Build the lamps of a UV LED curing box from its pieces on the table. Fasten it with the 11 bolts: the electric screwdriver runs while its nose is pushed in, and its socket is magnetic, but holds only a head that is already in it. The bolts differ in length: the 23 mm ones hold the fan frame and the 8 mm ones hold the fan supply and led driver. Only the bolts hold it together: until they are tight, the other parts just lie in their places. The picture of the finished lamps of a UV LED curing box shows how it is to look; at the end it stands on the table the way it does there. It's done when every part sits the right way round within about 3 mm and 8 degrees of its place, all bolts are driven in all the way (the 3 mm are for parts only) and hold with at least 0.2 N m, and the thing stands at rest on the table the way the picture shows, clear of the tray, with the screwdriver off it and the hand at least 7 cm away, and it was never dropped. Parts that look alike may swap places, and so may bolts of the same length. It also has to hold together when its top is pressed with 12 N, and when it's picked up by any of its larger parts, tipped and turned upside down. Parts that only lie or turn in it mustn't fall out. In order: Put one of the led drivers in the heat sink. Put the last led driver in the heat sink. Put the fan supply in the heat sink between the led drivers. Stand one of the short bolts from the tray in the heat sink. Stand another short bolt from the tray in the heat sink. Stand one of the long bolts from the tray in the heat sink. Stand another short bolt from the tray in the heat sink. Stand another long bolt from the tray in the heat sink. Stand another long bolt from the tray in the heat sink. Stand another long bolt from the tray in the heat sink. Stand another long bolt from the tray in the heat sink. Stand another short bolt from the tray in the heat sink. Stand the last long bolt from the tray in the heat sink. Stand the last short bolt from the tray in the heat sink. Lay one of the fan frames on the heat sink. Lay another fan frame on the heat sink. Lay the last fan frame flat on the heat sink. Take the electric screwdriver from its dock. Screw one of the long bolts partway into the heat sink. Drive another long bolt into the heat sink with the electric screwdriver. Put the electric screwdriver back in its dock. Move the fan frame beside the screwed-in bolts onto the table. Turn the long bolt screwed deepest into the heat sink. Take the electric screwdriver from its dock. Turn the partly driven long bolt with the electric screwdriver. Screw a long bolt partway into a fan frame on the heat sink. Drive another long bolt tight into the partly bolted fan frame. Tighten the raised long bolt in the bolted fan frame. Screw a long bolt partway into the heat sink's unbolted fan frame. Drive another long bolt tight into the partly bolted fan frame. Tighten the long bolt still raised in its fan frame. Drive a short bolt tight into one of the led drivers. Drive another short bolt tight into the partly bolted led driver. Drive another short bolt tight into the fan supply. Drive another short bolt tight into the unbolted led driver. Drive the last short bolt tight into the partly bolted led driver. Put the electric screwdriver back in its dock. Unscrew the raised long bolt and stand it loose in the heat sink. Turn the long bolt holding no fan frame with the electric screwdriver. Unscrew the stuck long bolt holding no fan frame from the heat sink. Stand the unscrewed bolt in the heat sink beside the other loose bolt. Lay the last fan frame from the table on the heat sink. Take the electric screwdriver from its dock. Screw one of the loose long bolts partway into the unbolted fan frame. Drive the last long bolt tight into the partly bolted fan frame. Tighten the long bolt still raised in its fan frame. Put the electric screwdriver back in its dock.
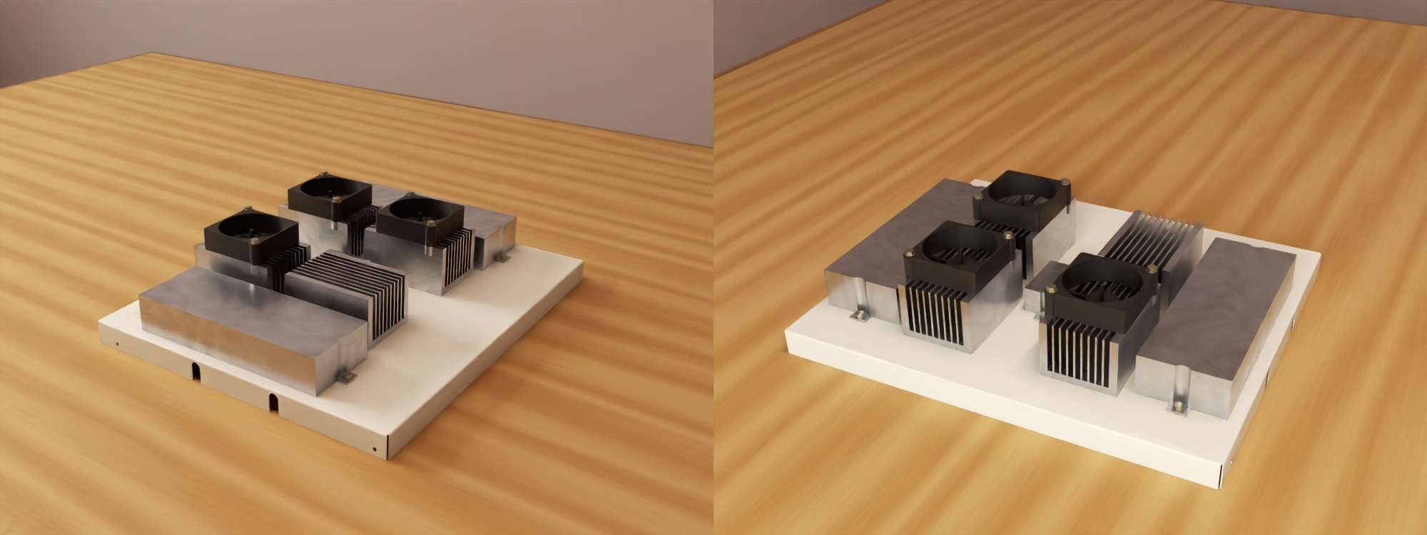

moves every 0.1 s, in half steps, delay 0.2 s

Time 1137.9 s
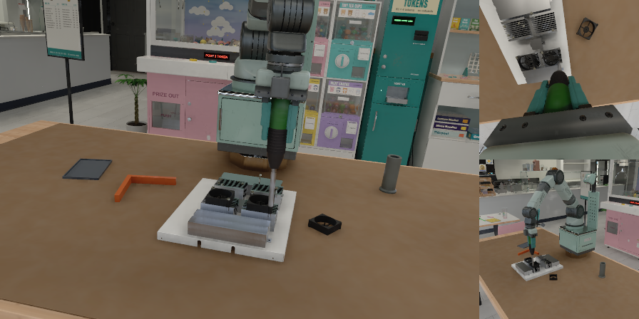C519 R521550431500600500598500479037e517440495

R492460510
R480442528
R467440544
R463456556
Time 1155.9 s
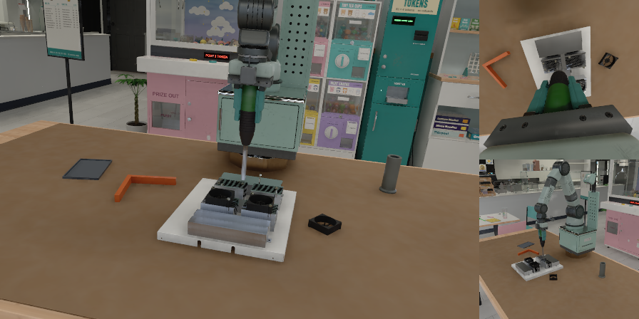C519 R507551468500600500598500479037e511427516

R499506498
R500506500
R501506502
R501508502
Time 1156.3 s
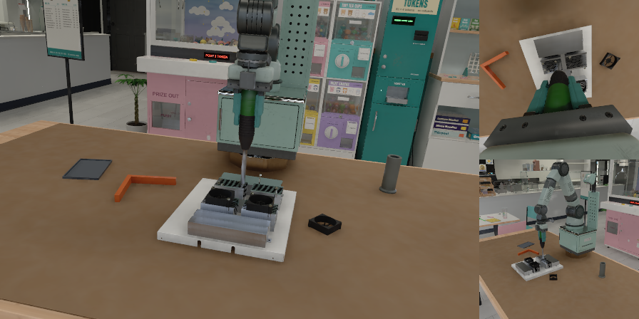C519 R507553468500600500598500479037e511427514

R500510500
R500512500
hold
hold
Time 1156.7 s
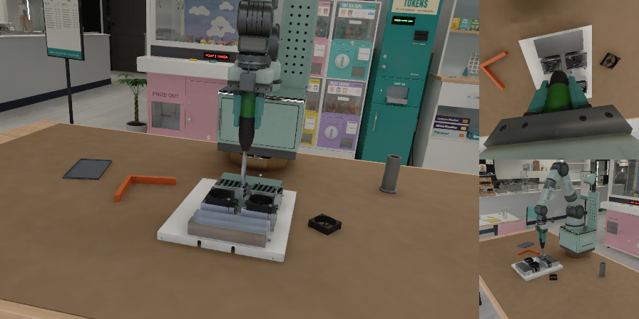C519 R507554468500600500598500480037e510428513

hold
hold
hold
hold
